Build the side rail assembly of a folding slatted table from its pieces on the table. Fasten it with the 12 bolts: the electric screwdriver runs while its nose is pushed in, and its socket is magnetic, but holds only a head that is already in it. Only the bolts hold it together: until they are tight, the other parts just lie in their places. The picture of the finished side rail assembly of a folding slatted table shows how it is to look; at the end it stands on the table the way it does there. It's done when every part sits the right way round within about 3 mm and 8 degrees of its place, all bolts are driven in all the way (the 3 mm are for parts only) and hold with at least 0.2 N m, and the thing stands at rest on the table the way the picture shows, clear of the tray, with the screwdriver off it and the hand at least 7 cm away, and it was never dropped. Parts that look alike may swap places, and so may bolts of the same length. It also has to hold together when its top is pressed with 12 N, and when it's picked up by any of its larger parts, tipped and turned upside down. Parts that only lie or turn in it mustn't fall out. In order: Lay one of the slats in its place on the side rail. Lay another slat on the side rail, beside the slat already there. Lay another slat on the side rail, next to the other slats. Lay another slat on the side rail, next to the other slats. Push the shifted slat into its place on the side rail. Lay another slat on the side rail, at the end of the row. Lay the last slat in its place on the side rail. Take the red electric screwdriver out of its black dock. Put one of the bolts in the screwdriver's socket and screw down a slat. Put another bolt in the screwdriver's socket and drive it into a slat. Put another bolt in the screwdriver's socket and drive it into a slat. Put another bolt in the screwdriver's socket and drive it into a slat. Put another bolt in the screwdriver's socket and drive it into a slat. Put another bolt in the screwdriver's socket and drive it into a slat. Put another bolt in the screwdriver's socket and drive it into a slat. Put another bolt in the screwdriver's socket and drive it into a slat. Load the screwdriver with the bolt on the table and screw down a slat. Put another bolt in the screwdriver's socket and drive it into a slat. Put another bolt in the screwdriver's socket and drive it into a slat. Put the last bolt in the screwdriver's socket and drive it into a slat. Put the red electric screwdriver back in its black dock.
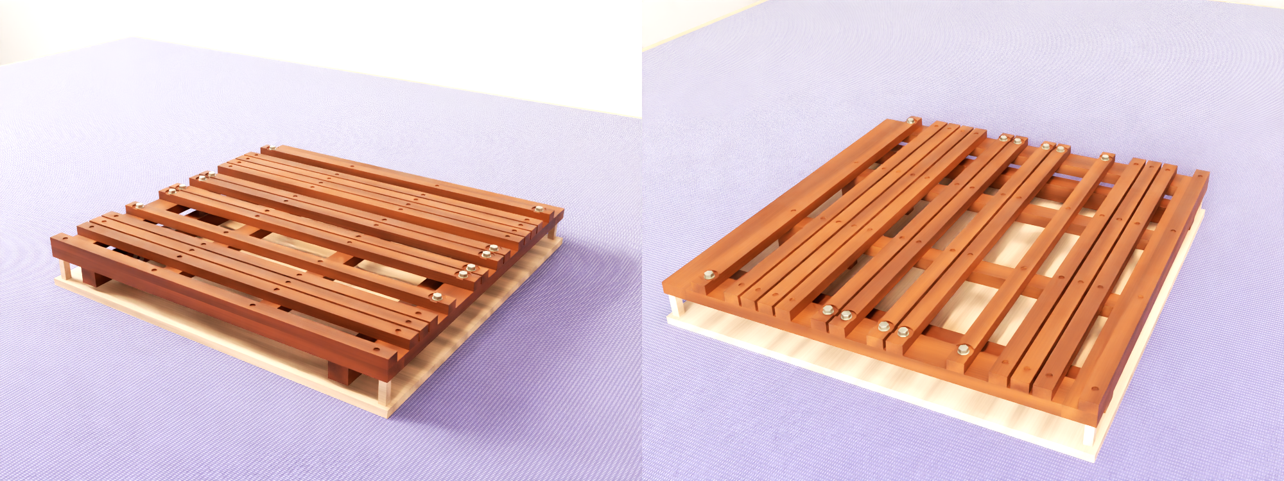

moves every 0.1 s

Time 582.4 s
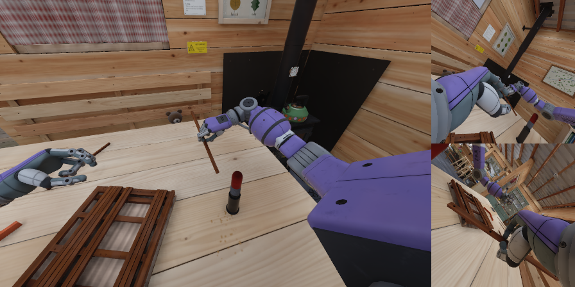C539 R486589364438579502436451441001t518536606i518558606m506545563r490543556e565572318 L425565306598521505497534406023t515472624i524435625m506434626r490460566e411583218 E463539

R486488480514483510500 L514500519502504488500i500499500
R486488479514483510500 L514500520502504487500
R486487479515483510500i501493497 L514499521502503487500
R486487479515484510500 L514498520501503488500
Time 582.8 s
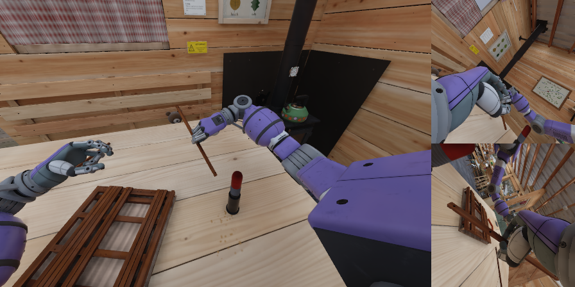C539 R480585356428570501457457421001t518536606i518558607m506545563r490543556e561574317 L430564313600505500498537407023t515472624i524434625m506434626r490460566e417583228 E463539

R486486478516485510500 L515500520501503488500
R487487479516486510500e496501500 L514501519502503488500
R487488480517486510500 L514500517502502488500
R486487480518487511500 L516499515501501490500
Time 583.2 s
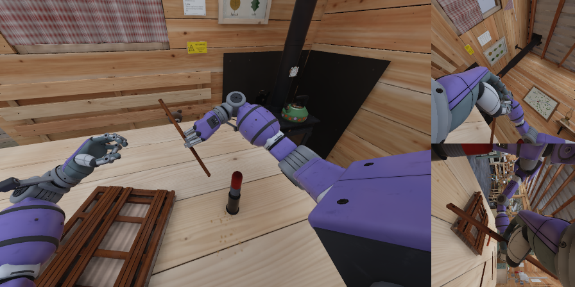C539 R474578346417556500484477404001t518536606i518558607m506545563r490543556e559575317 L437563322599485495501539408023t515472624i524434625m506434626r490460566e424582238 E463539

R485487480518488511500 L516499510500501493500
R486486479519489510500 L515497506501501495500
R486486479519489510500 L514497504501500497500
R486487480519490511500 L514497502500500498500
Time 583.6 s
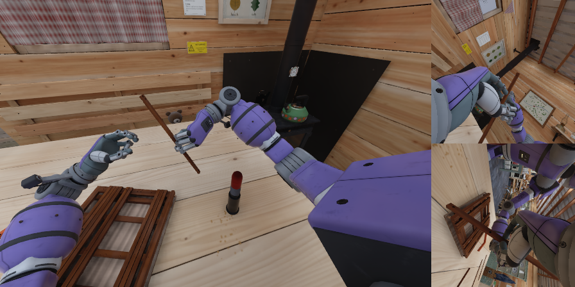C539 R467572337409542499502503400001t518536606i518558607m506545563r490543556e557577317 L443562324598479494503540409023t515472624i524434625m506434626r490460566e429584241 E463539

R486487479520491511500 L513498500e504508495
R486487479520492511500 L512499500
R487488481519493509500 L511498500
R489491485515495507500 L511498499
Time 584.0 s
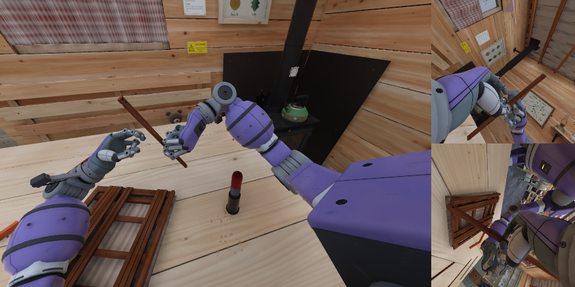C539 R461566328404529499510532406001t518536606i518558607m506545563r490543556e555578316 L448561324597478494503540408023t515472624i524434625m506434626r490460566e431587239 E463539

R493494489510497505500 L511498499
R497497495504498503500 L511497499
L510497499
L507498500
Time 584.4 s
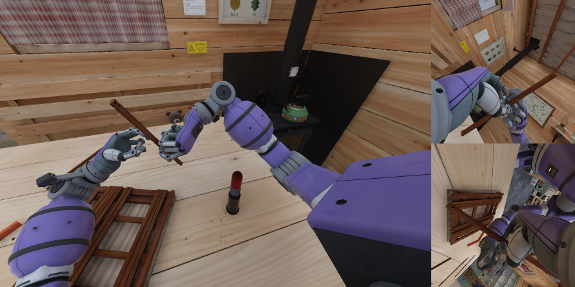C539 R460565326403525499511538408001t518536606i518558607m506545563r490543556e554579316 L452560324597478494503540408023t515472624i524434625m506434626r490460566e433589238 E463539

L505499500
hold
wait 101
Rt500507496
hold
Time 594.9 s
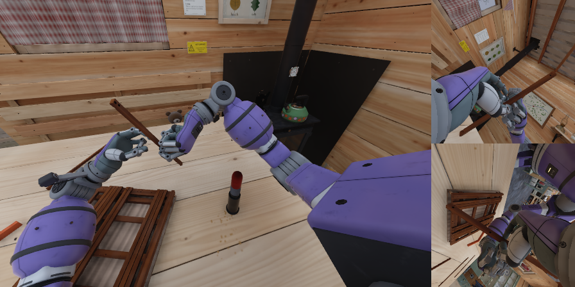C539 R460565326403525499511538408001t518536606i518558607m506545563r490543556e554579316 L453560324597478494503540408023t515472624i524434625m506434626r490460566e434590237 E463539

hold
hold
hold
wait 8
L501499500
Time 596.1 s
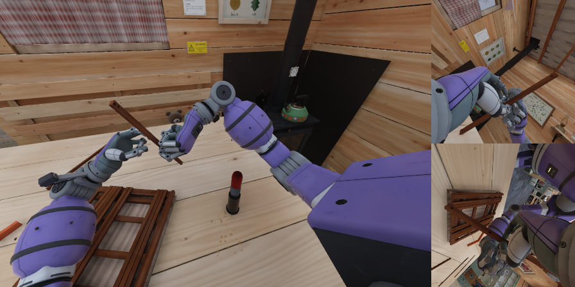C539 R460565326403525499511538408001t518536606i518558607m506545563r490543556e554579316 L453560324597478494503540408023t515472624i524434625m506434626r490460566e434590237 E463539

L505498500498498500500
L508497499496496501500
L509496498496496501500
L509496499498497500500
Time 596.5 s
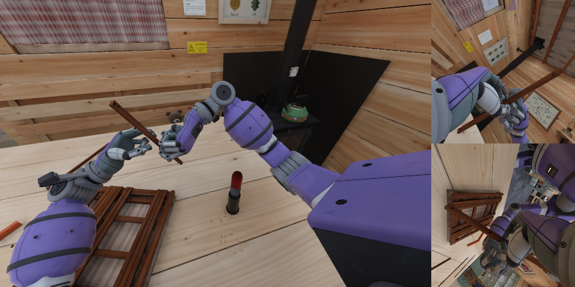C539 R460565326403525499511538408001t518536606i518558607m506545563r490543556e554579316 L456559324598479499507536407023t515472624i524434625m506434626r490460566e434593234 E463539

L509497500
L508498500
hold
L501500500
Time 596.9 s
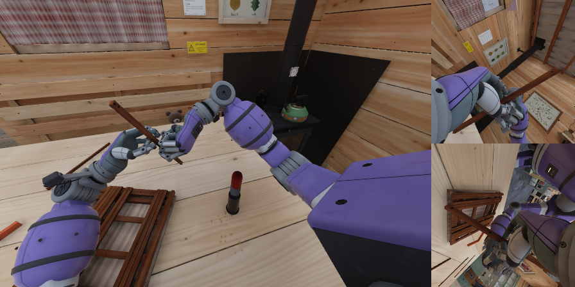C539 R460565326403525499511538408001t518536606i518558607m506545563r490543556e554579316 L459558324598479500508536407023t515472624i524434625m506434626r490460566e436594233 E463539

Li500501500m500501500
Lt500499500
Lt500495499i500503499m500503499r500500499
Lt501490498i499505499m500505498r500500497
Lt501490498m500505498
Li499503499r500500497
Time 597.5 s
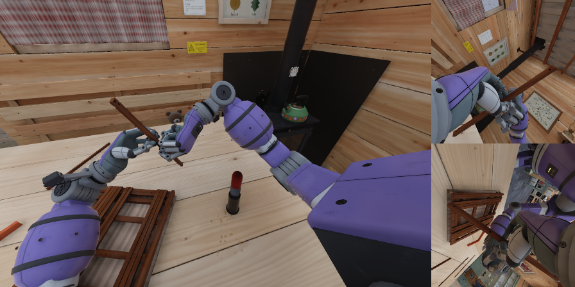C539 R460564326403525499511538408001t518536606i518558607m506545563r490543556e554579316 L459558324598479500508536407010t516464623i523439624m506439624r490460563e436594233 E463539

Lt500495499i500502500m500503500r500500497
Lt500497499
Lt500496499i500502500r500500497
Lt500494498i500503499m500503499r500499497
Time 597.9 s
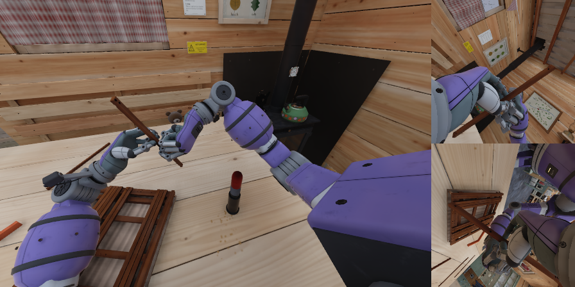C539 R460564326403525499511538408000t518536606i518558607m506545563r490543556e554579316 L459558324598479500508536407008t516464623i523440625m506441624r490460560e436594233 E463539

Li500503499
Lr500499498
Lr500499498
hold
Lt501494499r500499499
Lr500499499
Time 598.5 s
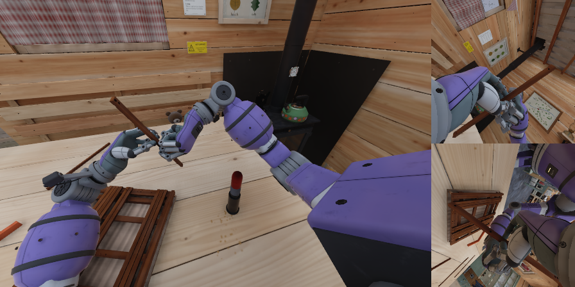C539 R460565326403525499511538408001t518536606i518558607m506545563r490543556e554579316 L459558324598479500508536407008t516464623i523440624m507441624r490457556e436594233 E463539

Lm499503499
Lt501493498i499503500m499504499
hold
Li500504499m500504499
